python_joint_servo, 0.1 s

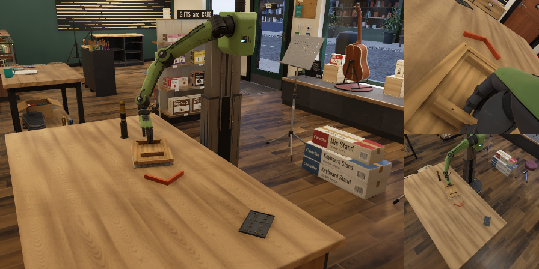R joints -44 51 48 30 63, 99 -614 54, 4 0 -100, 96 -28 4, 11, tips 15 33 125, 24 60 126, 6 59 126, -10 43 56. Torso joints 864. Base. Camera 1807 -1291 750, -81 48 -34, 51 86 1
arm.servo_j([-0.768, 0.893, 0.832, 0.526, 1.106])
arm.gripper.move(0.011)
arm.move_thumb(0.015, 0.033, 0.125)
arm.move_index(0.024, 0.060, 0.126)
arm.move_middle(0.006, 0.059, 0.126)
arm.move_ring(-0.010, 0.043, 0.056)
torso.move(0.864)
base.move(0.000, 0.000, 0.000)

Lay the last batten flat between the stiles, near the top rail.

arm.servo_j([-0.760, 0.889, 0.825, 0.528, 1.092])
arm.gripper.move(0.000)
arm.move_thumb(0.015, 0.046, 0.121)
arm.move_index(0.023, 0.054, 0.124)
arm.move_middle(0.005, 0.052, 0.122)
arm.move_ring(-0.010, 0.042, 0.056)
